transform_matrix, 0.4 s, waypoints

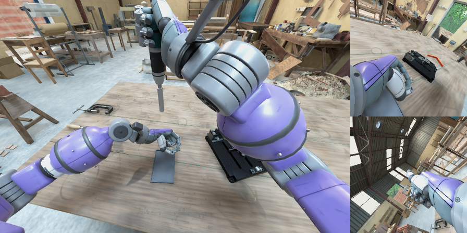R 435 162 513, 0 99 16, 99 -3 15, 0, tips 54 100 78, 22 36 60, 5 32 58, -12 29 54. L 422 45 119, -37 -73 -57, -93 34 17, 0, tips 18 -39 106, 19 -54 107, 7 -45 63, -11 -43 56. Base. Head 10 42. Camera 181 15 519, 73 13 -67, 18 -98 0
right matrix: -0.156 0.988 0.002 0.435 -0.160 -0.027 0.987 0.162 0.975 0.154 0.162 0.513; gripper: 0.000; thumb: 0.054 0.100 0.078; index: 0.022 0.036 0.060; middle: 0.005 0.032 0.058; ring: -0.012 0.029 0.054
left matrix: -0.068 -0.926 -0.370 0.422 -0.590 0.337 -0.734 0.045 0.805 0.168 -0.570 0.119; gripper: 0.000; thumb: 0.018 -0.039 0.106; index: 0.019 -0.054 0.107; middle: 0.007 -0.045 0.063; ring: -0.011 -0.043 0.056
base: 0.000 0.000 0.000
head: 0.178 0.734

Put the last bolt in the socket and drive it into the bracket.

right matrix: -0.157 0.988 0.002 0.435 -0.155 -0.026 0.988 0.162 0.975 0.154 0.157 0.513; index: 0.022 0.038 0.060; middle: 0.005 0.036 0.056; ring: -0.011 0.032 0.051
left matrix: 0.010 -0.923 -0.384 0.425 -0.324 0.360 -0.875 0.040 0.946 0.133 -0.295 0.153; thumb: 0.018 -0.042 0.104; index: 0.020 -0.050 0.105; ring: -0.011 -0.043 0.057
